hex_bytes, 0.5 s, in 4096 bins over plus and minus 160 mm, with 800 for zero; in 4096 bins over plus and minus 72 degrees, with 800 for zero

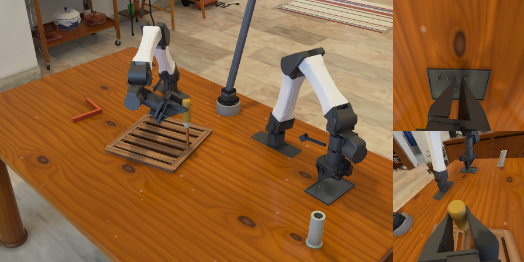R -47 842 1491, 88 40 -24, -26 0 -97, 31. L 401 995 1277, 0 100 0, 86 0 51, 12. Camera 1026, -1 54 84, 100 2 0

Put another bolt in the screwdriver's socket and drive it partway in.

800800800800800800B7C7BC877805801805C9AD58
